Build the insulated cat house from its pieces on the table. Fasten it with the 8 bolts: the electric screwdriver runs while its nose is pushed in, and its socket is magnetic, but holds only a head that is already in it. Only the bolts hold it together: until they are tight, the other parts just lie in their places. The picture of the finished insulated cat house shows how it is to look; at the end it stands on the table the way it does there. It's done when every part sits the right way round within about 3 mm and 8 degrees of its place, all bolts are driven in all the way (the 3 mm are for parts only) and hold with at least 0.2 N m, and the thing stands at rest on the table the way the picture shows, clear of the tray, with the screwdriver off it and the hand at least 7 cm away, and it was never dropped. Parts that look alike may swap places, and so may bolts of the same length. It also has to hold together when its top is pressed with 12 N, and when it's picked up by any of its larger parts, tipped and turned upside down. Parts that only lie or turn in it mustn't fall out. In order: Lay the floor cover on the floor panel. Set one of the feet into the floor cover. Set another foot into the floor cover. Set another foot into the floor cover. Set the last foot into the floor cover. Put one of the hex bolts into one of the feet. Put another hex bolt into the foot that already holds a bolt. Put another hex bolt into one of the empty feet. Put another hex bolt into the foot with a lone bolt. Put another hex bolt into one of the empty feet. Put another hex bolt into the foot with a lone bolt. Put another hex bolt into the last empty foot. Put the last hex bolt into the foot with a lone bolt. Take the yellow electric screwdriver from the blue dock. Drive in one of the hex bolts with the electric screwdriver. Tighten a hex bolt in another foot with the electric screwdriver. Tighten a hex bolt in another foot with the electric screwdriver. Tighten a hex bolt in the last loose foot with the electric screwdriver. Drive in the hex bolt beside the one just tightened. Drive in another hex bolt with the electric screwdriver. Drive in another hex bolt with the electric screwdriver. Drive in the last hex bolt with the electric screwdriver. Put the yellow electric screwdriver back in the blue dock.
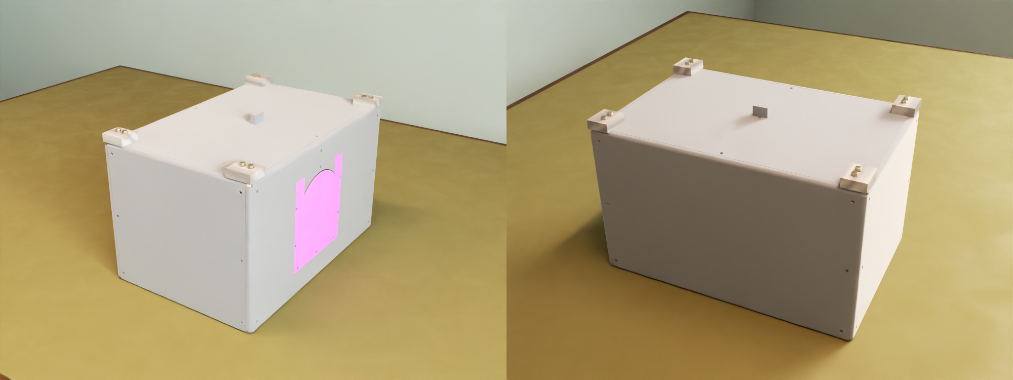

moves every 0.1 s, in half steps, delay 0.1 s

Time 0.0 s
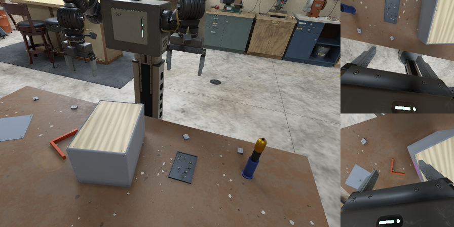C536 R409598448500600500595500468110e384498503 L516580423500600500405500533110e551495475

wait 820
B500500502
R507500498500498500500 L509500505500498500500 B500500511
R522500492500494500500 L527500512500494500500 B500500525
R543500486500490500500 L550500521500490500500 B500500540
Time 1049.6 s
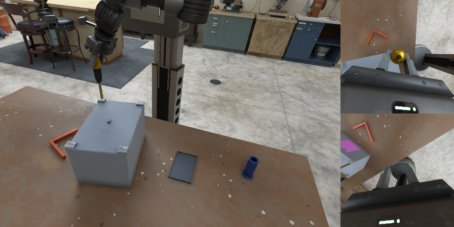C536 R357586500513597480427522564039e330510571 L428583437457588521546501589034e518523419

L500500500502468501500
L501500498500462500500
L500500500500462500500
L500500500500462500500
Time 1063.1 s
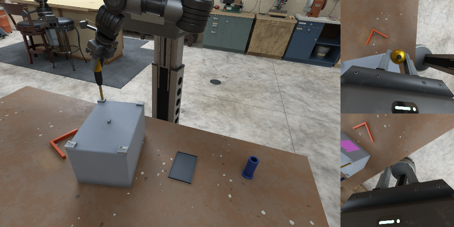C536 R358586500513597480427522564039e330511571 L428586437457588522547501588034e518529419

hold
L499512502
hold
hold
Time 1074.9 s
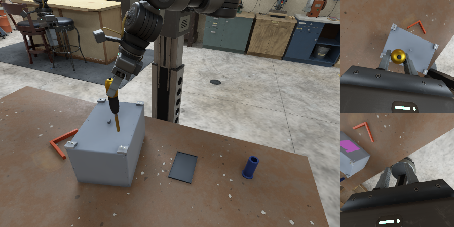C536 R357586500513597480427522564039e330510571 L460580373453588494487500599034e539519418

L523506454499486502500
L513504472499490502500
L506500487
hold
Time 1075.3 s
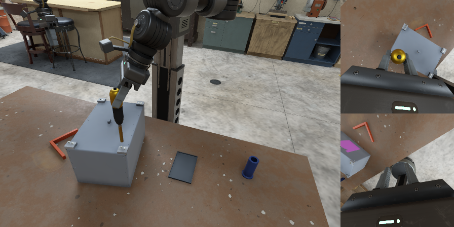C536 R357586500513597480427522564039e330510571 L464581366453588490479500598034e538520418

L502498501
hold
hold
hold
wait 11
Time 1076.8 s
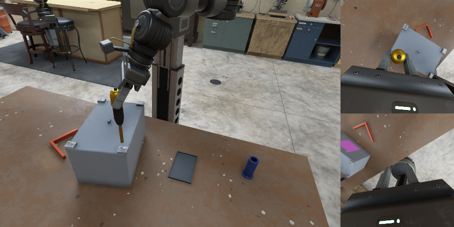C536 R357586500513597480427522564039e330510571 L464581366453588490479500598034e538520418

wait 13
L498498499
L499498494
L499500492
L499500492
L499500492
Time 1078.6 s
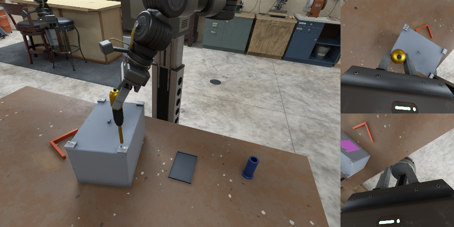C536 R357586500513597480427522564039e330510571 L463581365453588490479500598034e536520418

L499500492
L499502494
L500504497
hold
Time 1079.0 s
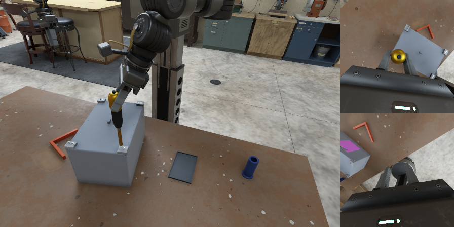C536 R357586500513597480427522564039e330510571 L463582363453588490479500598034e535520418

L500500500
L502500501
hold
L502500501
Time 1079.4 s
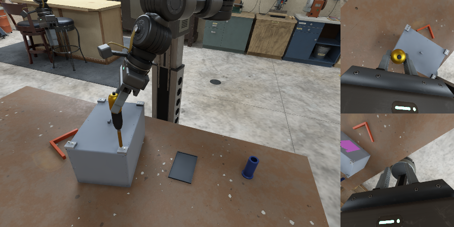C536 R357586500513597480427522564039e330510571 L463583363453588490479500598034e535520418

hold
hold
L500500500
hold
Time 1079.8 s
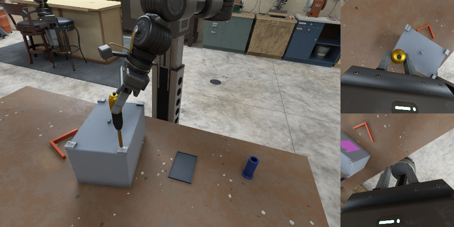C536 R357586500513597480427522564039e330510571 L463583363453588490479500598034e535521418

hold
L502496501
hold
hold
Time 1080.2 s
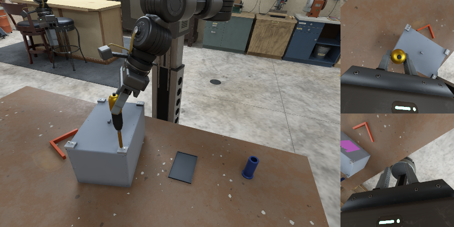C536 R357586500513597480427522564039e330510571 L463583363453588490479500598034e535521418

hold
hold
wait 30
L500498500498494499500
L500500500498478499500
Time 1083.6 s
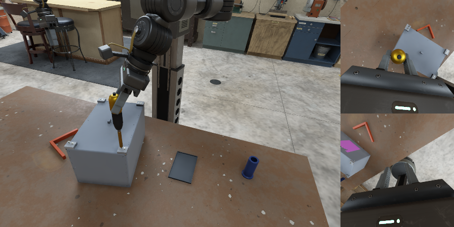C536 R357586500513597480427522564039e330510571 L463583363453588489478500598034e535521418

L502500501500466500500
L503498500500462500500
L504498498500462500500
L503498500500462500500
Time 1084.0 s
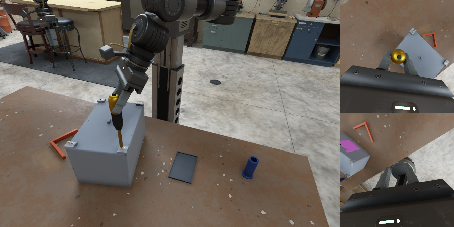C536 R357586500513597480427522564039e330510571 L463584363457588478454500589034e539523418

L502498501500476500500
L502496501500504500500
L500498503500528500500
L500498503500538500500
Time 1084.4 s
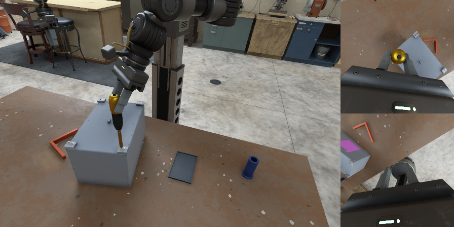C536 R357586500513597480427522564039e330510571 L464584363457588477452500588034e540523418

L499498502500540500500
L499498502501540498500
L500498503500530497500
L500498503498516499500
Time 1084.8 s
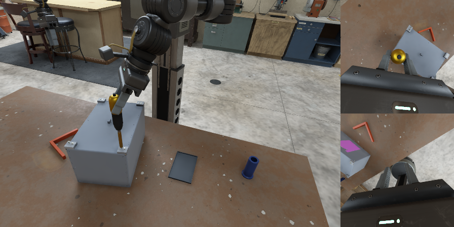C536 R357586500513597480427522564039e330510571 L463584363453588489477500597034e535521418

hold
hold
hold
hold
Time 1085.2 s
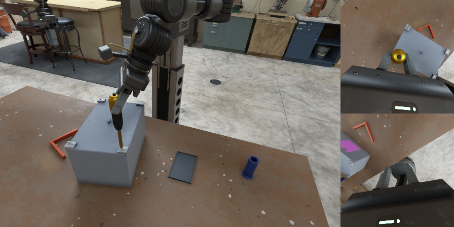C536 R358586500513597480427522564039e330510571 L463584363453588490480500598034e535521418

hold
hold
hold
hold
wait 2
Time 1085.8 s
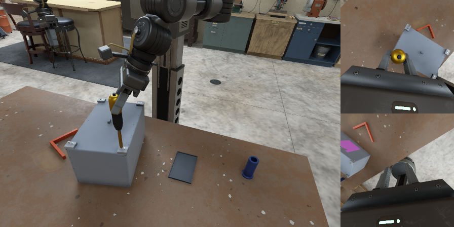C536 R357586500513597480427522564039e330510571 L463584363453588490479500598034e535521418

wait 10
L502500501
L502506501
L502510501
L502512501
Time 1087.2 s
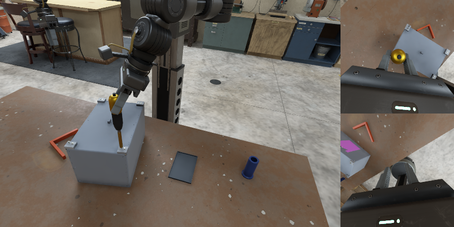C536 R357586500513597480427523564039e330510571 L463584363453587490479500598034e535522418

L500512500
hold
hold
L500512500
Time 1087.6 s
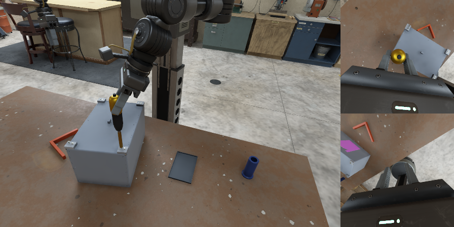C536 R357586500513597480427523564039e330510571 L463584363453587490479500598034e535522418

hold
hold
L501510498
hold
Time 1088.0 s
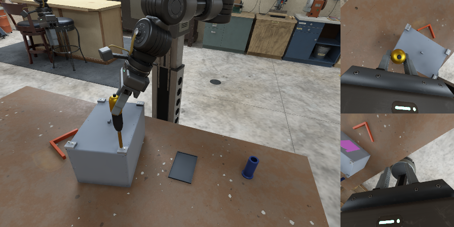C536 R357586500513597480427523564039e330510571 L463585363453587490479500598034e535522418

hold
Le496518499
L500512500
hold
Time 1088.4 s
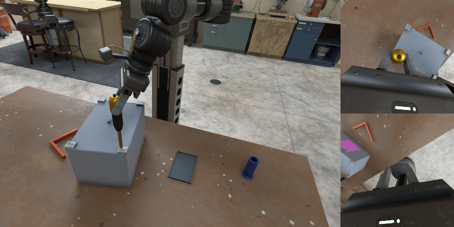C536 R357586500513597480427522564039e330511571 L463585363453588490479500598034e534524418

hold
hold
hold
L501512498
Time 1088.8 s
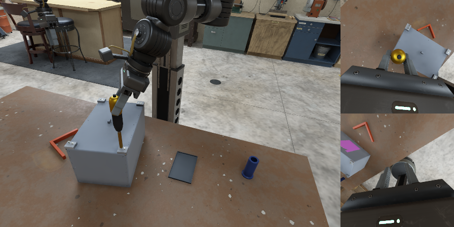C536 R357586500513597480427523564039e330511571 L463585363453587490479500598034e534524418

hold
hold
hold
L500512500
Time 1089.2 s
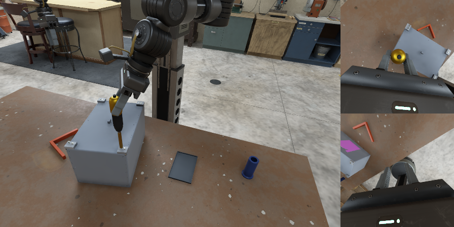C536 R357586500513597480427523564039e330511571 L463585363453587490479500598034e534524418

hold
hold
L501512498
hold
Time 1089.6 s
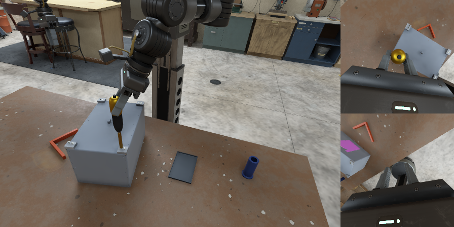C536 R357586500513597480427523564039e330511571 L463585363453587490479500598034e534524418

hold
hold
L500512500
hold
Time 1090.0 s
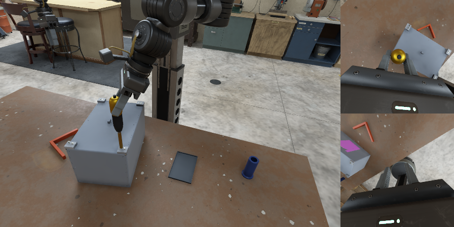C536 R357586500513597480427523564039e330511571 L463585363453587490479500598034e534525418

hold
L501512498
hold
hold
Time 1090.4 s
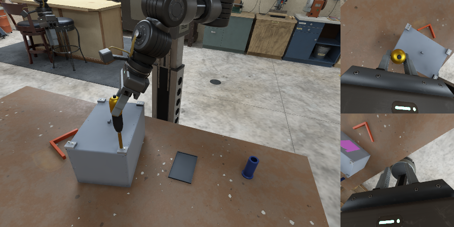C536 R357586500513597480427523564039e330511571 L463585363453587490479500598034e534525418

hold
L500512500
hold
hold
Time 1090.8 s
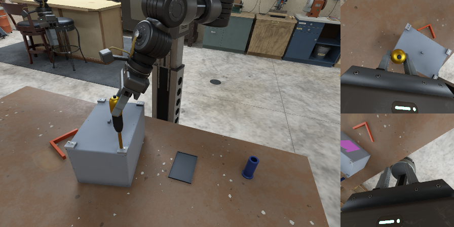C536 R357586500513597480427523564039e330511571 L463586363453587490479500598034e535525418

L501512498
hold
hold
hold
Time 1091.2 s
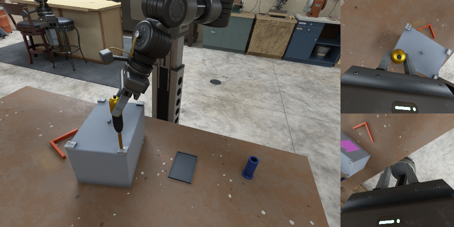C536 R357586500513597480427523564039e330511571 L463586363453587490479500598034e535525418

L500514500
hold
hold
L501512498
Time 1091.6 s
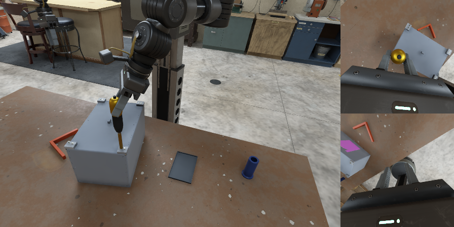C536 R357586500513597480427523564039e330511571 L463586363453587490479501598034e535525418

hold
hold
hold
L500514500
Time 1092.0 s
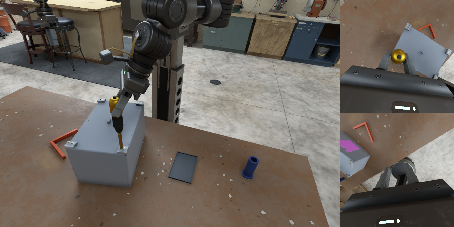C536 R357586500513597480427523564039e330511571 L463586363453587490479500598034e535525418

hold
hold
L501512498
hold
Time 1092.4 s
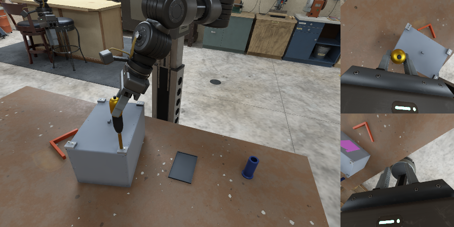C536 R357586500513597480427523564039e330511571 L463586363453587490479500598034e535525418

hold
L500514500
hold
L500512500
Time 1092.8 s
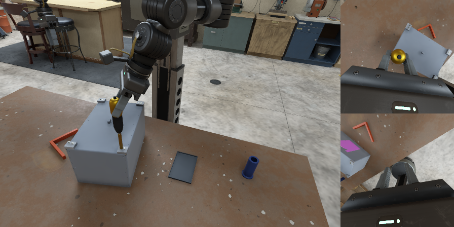C536 R357586500513597480427523564039e330511571 L463586363453587489478500598034e535525418

hold
L501514498
hold
hold
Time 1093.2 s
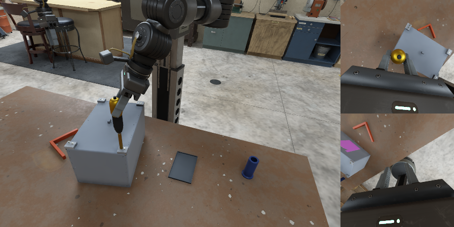C536 R357586500513597480427523564039e330511571 L463586363452587490479500598034e535525418

hold
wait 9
L500510500
L500504500
L501496498
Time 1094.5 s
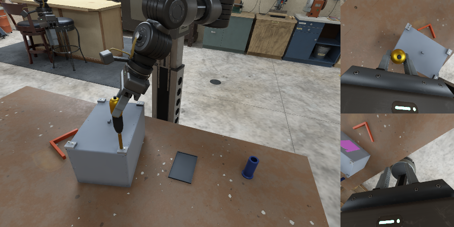C536 R357586500513597480427523564039e330511571 L463586363453587490479500598034e535525418

L501488498
L502482501
L502474501
L502472501
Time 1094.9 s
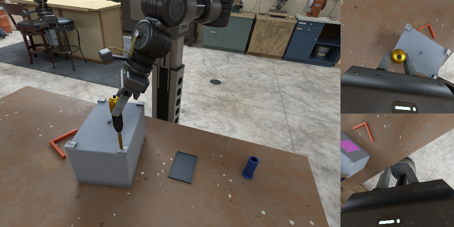C536 R357586499513597481427522564039e330511571 L463584363453588490479500598034e534523418

L502482504
L500490503
hold
hold
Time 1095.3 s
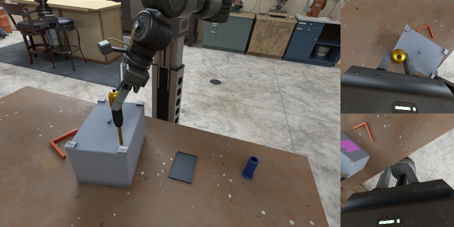C536 R357586500513597480427522564039e330511571 L464581363453588490479500598034e534522418

hold
hold
hold
hold
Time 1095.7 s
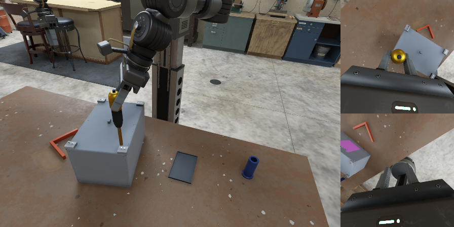C536 R357586500513597480427522564039e330511571 L464581363453588490479500598034e534522418

hold
hold
hold
hold
